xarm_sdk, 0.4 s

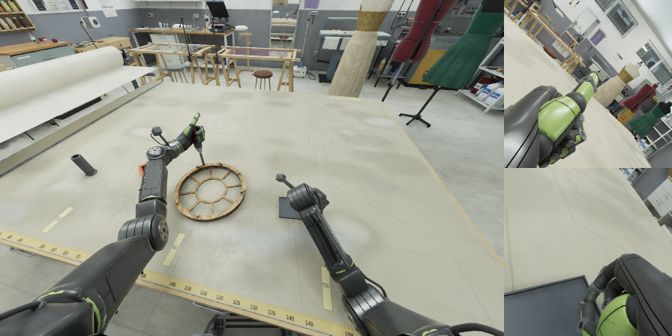R 465 -220 786, 6 -4 -100, 60 -80 7, 0, tips 18 41 106, 19 53 107, 7 45 62, -10 43 56, -22 42 51. L 709 175 974, 22 -97 -4, -97 -22 -10, 0, tips 65 -95 79, 23 -33 63, 5 -30 62, -11 -29 63, -28 -45 75. Base. Head 0 45. Camera 104 0 1365, 70 0 -71, 0 -100 0
right.set_servo_cartesian([464.9, -220.0, 785.6, 176.1, -1.6, 37.0])
right.set_gripper_position(0)
right.move_thumb(18.0, 40.7, 105.5)
right.move_index(19.1, 53.0, 107.5)
right.move_middle(6.6, 44.9, 62.4)
right.move_ring(-10.1, 42.9, 56.3)
right.move_little(-21.6, 41.6, 51.1)
left.set_servo_cartesian([709.0, 174.5, 973.9, -110.9, -84.2, -146.3])
left.set_gripper_position(0)
left.move_thumb(65.1, -95.3, 79.4)
left.move_index(22.8, -33.1, 63.4)
left.move_middle(5.2, -29.7, 62.4)
left.move_ring(-10.9, -29.1, 63.0)
left.move_little(-28.5, -44.5, 75.4)
base.move(0.0, 0.0, 0.0)
head.move(0.0, 45.1)

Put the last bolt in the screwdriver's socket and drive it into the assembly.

right.set_servo_cartesian([458.8, -187.9, 822.9, 179.9, -17.3, 42.6])
right.move_thumb(19.0, 46.3, 102.5)
right.move_index(20.2, 47.3, 104.2)
right.move_middle(6.6, 44.3, 63.2)
right.move_ring(-10.2, 43.1, 55.9)
right.move_little(-21.0, 40.8, 51.6)
left.set_servo_cartesian([654.2, 173.6, 967.7, -86.1, -69.3, -170.9])
left.move_thumb(64.2, -96.2, 79.2)
left.move_index(22.4, -35.9, 60.7)
left.move_middle(4.9, -34.2, 56.9)
left.move_ring(-11.7, -32.7, 58.2)
left.move_little(-28.8, -45.0, 74.0)
base.move(0.1, 0.0, 0.0)
